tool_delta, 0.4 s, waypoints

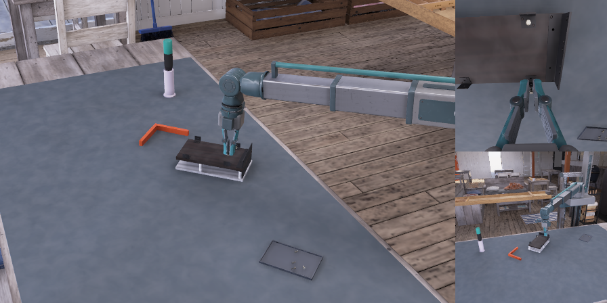R 26 999 1589, -3 100 -6, 96 1 -28, 6. Base. Camera 1097, 1 54 84, 100 -2 0

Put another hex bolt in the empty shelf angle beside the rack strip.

R505500521500500500499 B500500500
